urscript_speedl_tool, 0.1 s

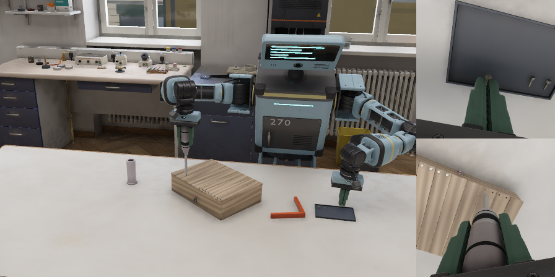R -83 634 1580, 0 100 -1, -97 0 25, 32. L 528 847 1492, -5 100 9, -98 -6 19, 2. Base. Camera 1643, 0 37 93, 100 -1 0

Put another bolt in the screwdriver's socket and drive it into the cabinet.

speedl(in_tool([0.000, 0.000, 0.000, 0.00, 0.00, 0.00]), a=5) # right
rq_move(255) # right
speedl(in_tool([0.006, 0.184, -0.042, -0.67, 0.06, 0.77]), a=5) # left
rq_move(255) # left
set_base([0.000, 0.000, 0.00])
